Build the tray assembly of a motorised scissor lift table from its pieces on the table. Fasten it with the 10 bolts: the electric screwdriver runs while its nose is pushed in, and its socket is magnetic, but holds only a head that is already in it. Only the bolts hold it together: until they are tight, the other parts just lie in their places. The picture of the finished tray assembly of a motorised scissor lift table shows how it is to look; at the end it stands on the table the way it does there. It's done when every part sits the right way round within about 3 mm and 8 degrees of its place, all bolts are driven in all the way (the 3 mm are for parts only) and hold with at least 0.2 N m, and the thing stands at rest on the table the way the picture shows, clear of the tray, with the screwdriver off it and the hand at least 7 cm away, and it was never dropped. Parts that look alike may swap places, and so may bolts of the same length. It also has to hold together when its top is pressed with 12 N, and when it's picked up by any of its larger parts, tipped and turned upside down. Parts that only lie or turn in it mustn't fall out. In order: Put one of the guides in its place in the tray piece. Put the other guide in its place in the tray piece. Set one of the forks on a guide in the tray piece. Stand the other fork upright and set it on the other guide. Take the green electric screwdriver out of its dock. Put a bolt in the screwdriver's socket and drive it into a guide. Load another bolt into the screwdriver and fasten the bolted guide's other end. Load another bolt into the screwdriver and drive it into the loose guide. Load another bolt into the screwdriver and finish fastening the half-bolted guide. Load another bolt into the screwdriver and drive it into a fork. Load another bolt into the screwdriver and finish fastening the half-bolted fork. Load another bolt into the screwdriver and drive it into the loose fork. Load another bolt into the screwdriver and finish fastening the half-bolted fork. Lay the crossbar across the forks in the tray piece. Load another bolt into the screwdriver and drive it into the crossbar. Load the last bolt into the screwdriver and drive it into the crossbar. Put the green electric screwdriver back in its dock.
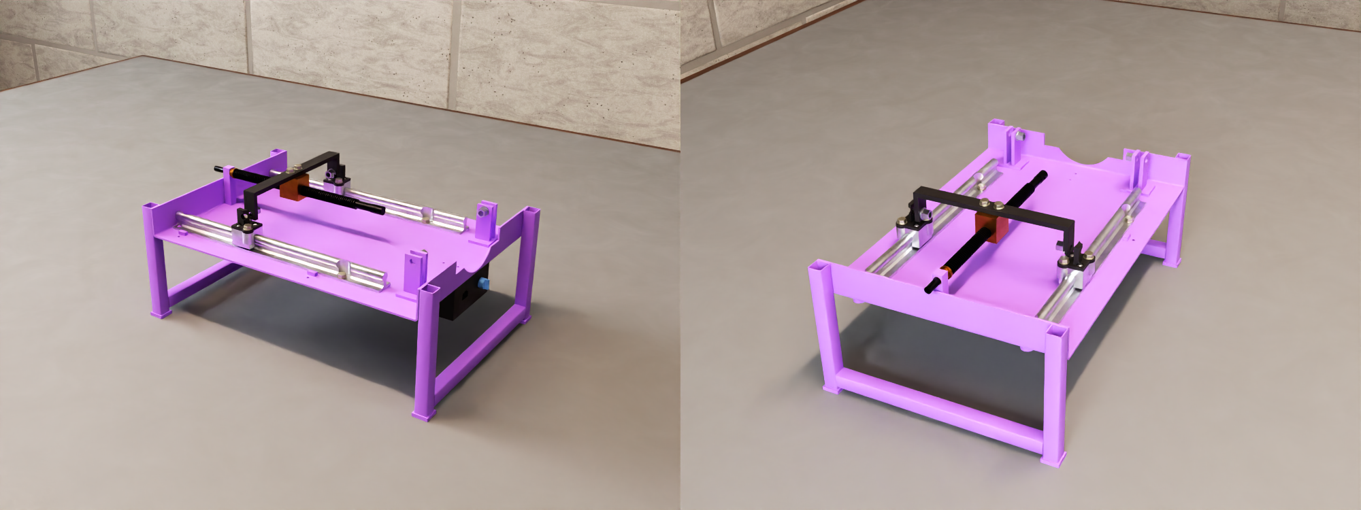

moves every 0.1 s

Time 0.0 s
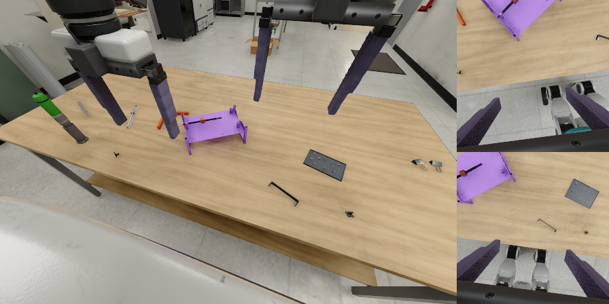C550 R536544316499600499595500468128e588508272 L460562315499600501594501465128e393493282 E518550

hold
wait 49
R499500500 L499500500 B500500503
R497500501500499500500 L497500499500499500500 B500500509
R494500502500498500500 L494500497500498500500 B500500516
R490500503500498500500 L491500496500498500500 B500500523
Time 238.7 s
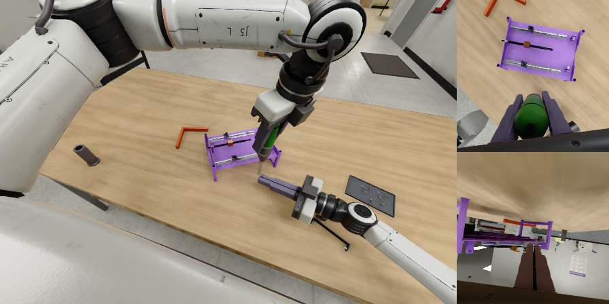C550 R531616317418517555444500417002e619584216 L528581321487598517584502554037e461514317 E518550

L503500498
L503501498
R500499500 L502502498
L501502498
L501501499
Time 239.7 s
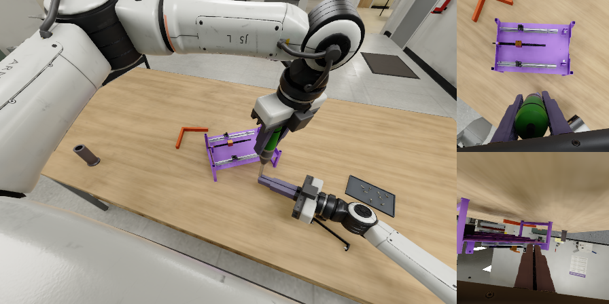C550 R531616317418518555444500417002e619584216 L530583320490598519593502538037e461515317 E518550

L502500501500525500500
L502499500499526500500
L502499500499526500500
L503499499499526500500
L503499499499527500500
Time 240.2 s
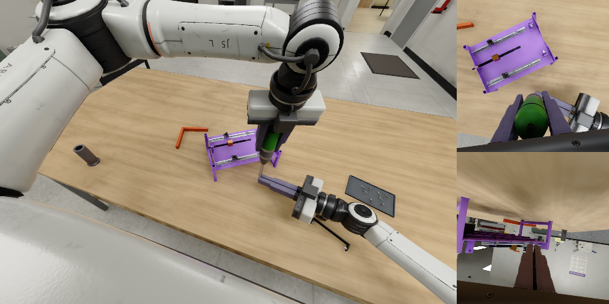C550 R531615317418517555444500417002e619584216 L531584320500598522600502493037e456517318 E518550

L503499500499527500500
L502498499499526500500
L502498499500526500500e491501501
L502498498500527500500
L502498499499526500500
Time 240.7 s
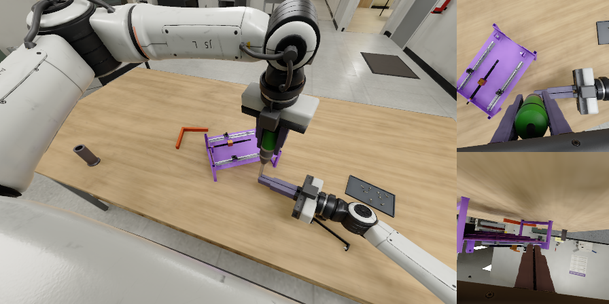C550 R531615317418517555444500417001e619584216 L532584320512598518580502441037e450519320 E518550

L501499499499523500500
L501498498500517500500
L500498498500510501500
L500498499500504501500
hold
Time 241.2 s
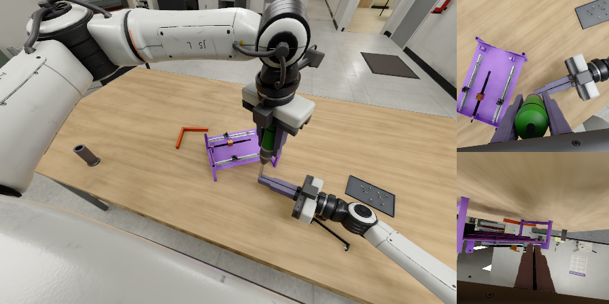C550 R531615317418517555444500417002e619584216 L533584319515598515565502424037e448521320 E518550

hold
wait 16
R500501500500500500515
R500501500500500500514
hold
hold
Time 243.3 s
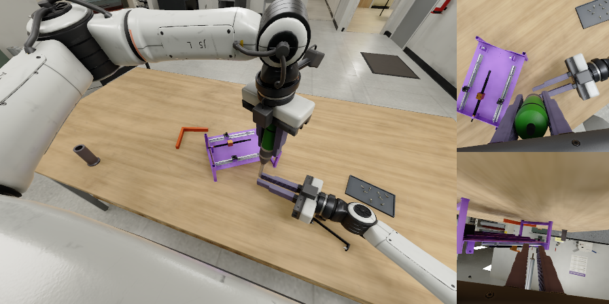C550 R531616318418517555444500417016e619585216 L533583319515598515565502424037e448521320 E518550

R500499499
R503498497 L500496500
R507497495 L500492501
R513496494499500498500 L500488504
R520496494497500496500 L499484508500498500500
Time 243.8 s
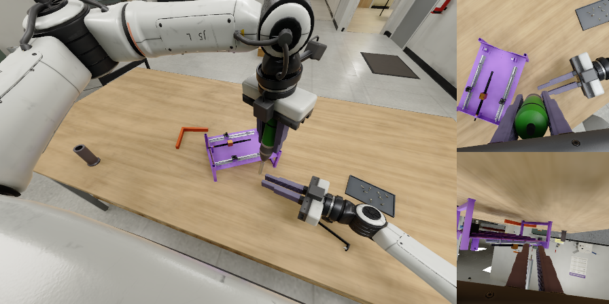C550 R535615315419519555444500417016e621582214 L533580321514598515566502425037e448519320 E518550

R530498495495500492500 L498482518500496500500
R537501497493499488500 L497482528500494500500
R542505501493498484500 L495485538500491500500
R546508504494497481492 L493488545501490500500
R549508505496494477500 L493490548501489500500
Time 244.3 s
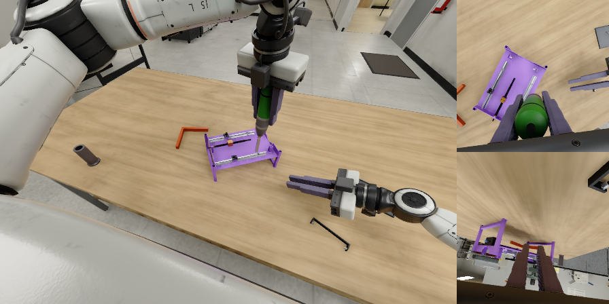C550 R558617315427548549448506415016e631564215 L530572340512598517576502435037e448517319 E518550

R549507505499491475500 L494490548501489499500
R548507506501488474500 L494490548501489500500
R547507506503484473500 L494491548501489500500
R545506506505480474500 L495495544501490500500
R543505505506477475500e498488518 L495501539501492500500
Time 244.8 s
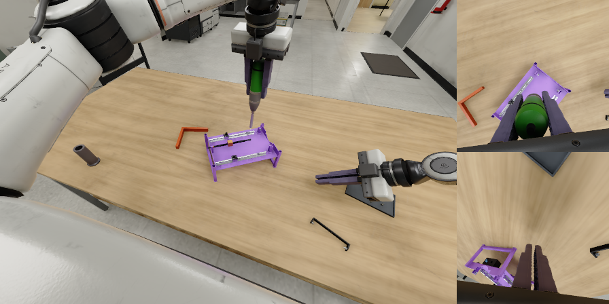C550 R583620318446577533484530406006e633555222 L527569366508598518588501452037e455517318 E518550

R539504505506475476500 L496510530501494500500
R537504505506473477500 L498518521502495500500
R535504504505471478500 L500525510
R534502503505469479500 L500525503
R533501502504467481500 L500519500
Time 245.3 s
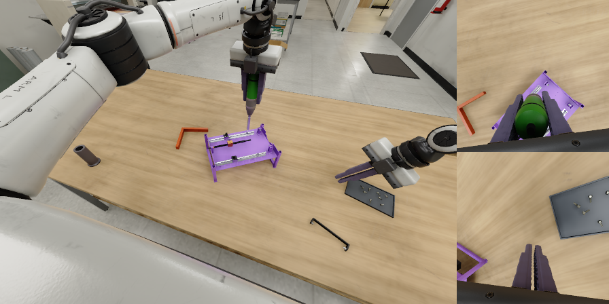C550 R604623320468593518549533419006e630552232 L526581374507598520590502457037e458522319 E518550

R533501501503466482500 L500512499
R531501501502465484500 L501506499
R529500501500464485500e493491518 L500502499
R528501502499463486500
R527502503499463487500
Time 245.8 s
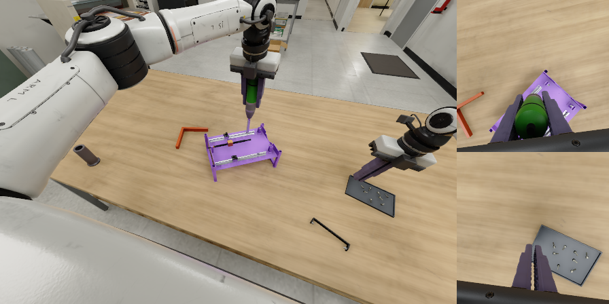C550 R621623321488599504595513472006e627548242 L526584374507598520590502457037e458524320 E518550

R524505502498467489500
R521507502498472491500 L500498500499500500500
R514509502499480494500
R509511501499488496500 L500499499
R505510500500494498500
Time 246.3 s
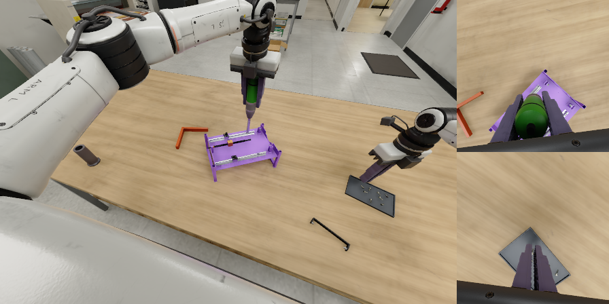C550 R629627321499600498599501510006e623548248 L527584373507598519590502457037e458524320 E518550

R501507500
hold
R499501500
hold
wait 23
R500501499500501500500
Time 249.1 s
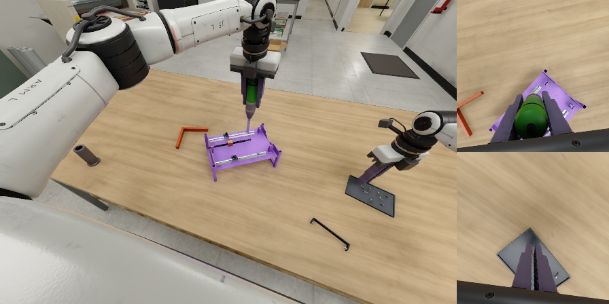C550 R630629321500600499599500512006e623549248 L526584373507598520590502457037e458524320 E518550

R501503499500504500500 L500499500
R501506499500507500500
R501508498500509500500 L500500500
R501509498500509500500 L500501500
R501509499500506500500 L500501500
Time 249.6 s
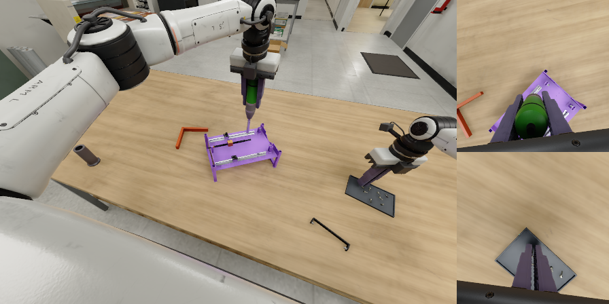C550 R630633321499600499600501498006e622551248 L527585374507598520590502457037e458524320 E518550

R500507500 L500501499
R500504500500501500500 L500502499
R500502500500501500495 L499502500
L499502500
L500501500
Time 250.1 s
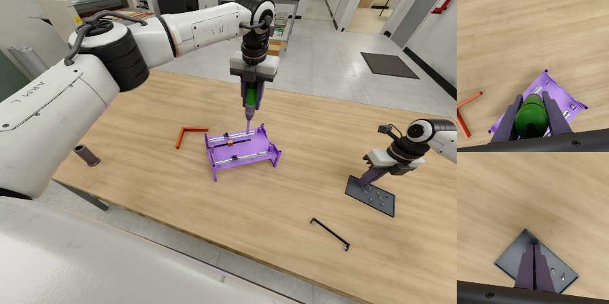C550 R630635321499600499600501496001e622552248 L526586374507598520590502457037e458525320 E518550

hold
L500499500
L499500500
hold
L499500499
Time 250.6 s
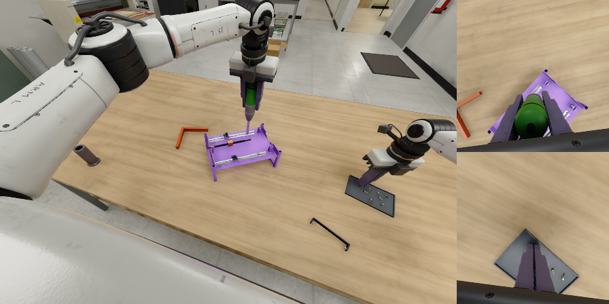C550 R630635321499600499600501496001e622552248 L526587374508598519590501457037e458525320 E518550

hold
hold
L500500499
L501500499
hold
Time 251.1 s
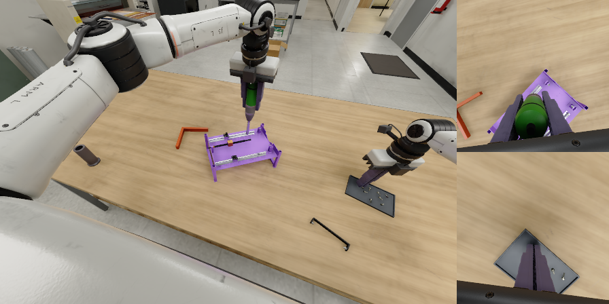C550 R630635321499600499600501496002e622552248 L526587373508598520590502457037e457525320 E518550

L501500500
hold
L500501501
hold
L500501500
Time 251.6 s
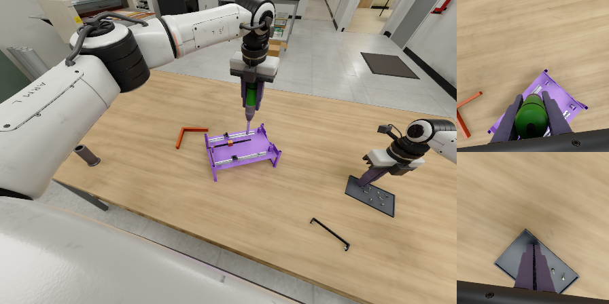C550 R630635321499600499600501496002e622552249 L526587374507598519590502457037e458526320 E518550

L500501499
hold
hold
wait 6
R500498500e502495500 L500502500
R499494500 L500503500e500500500
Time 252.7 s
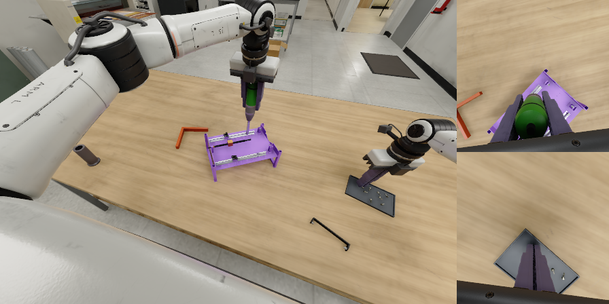C550 R630634321499600499600501496002e622551249 L526586374507598520590502457037e458525320 E518550

R495486500501504502500 L500504500
R489481499503508505500 L500506500
R482477498504514509500 L500507500
R474472499504520513500
R467473499504524516500 L500505500
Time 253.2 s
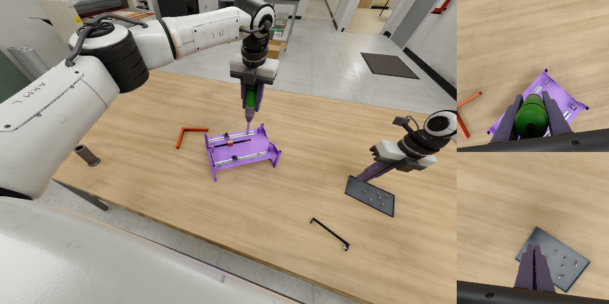C550 R624625320490599505597511480002e627547242 L526588374507598520590502457037e458526320 E518550

R462475498504525518500
R459481497503526520500 L500505500
R458486498502526521500
R456491498500525522500 L500505500
R455495496499524523500
